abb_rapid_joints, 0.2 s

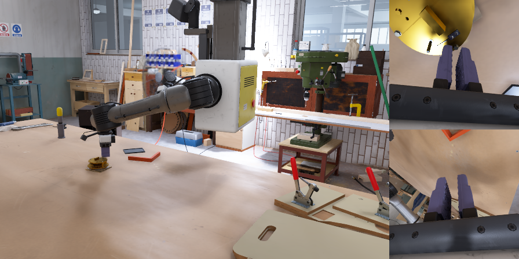R joints 52 60 -39 100 108 -93 54, 489 -324 265, -7 59 -80, -34 -77 -54, 14. L joints 73 15 -91 68 77 -79 -84, 602 58 64, 0 0 -100, 66 -75 0, 10. Torso joints 317. Base. Camera -440 1363 557, 39 -90 -22, -92 -40 1
T_ROB_R: MoveAbsJ [51.7,60.2,-39.2,99.7,108.2,-92.6,53.8], vmax, fine, tool0;
T_ROB_R: g_MoveTo 13.5;
T_ROB_L: MoveAbsJ [73.0,15.0,-91.2,68.4,76.7,-78.7,-83.9], vmax, fine, tool0;
T_ROB_L: g_MoveTo 9.9;
Set_torso [317.1];
Set_base [0.0,0.0,0.0];

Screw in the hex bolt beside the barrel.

T_ROB_R: MoveAbsJ [51.9,60.2,-39.1,99.7,108.3,-92.7,53.9], vmax, fine, tool0;
T_ROB_L: MoveAbsJ [72.9,13.8,-90.3,66.4,76.4,-79.3,-57.9], vmax, fine, tool0;
Set_torso [316.2];
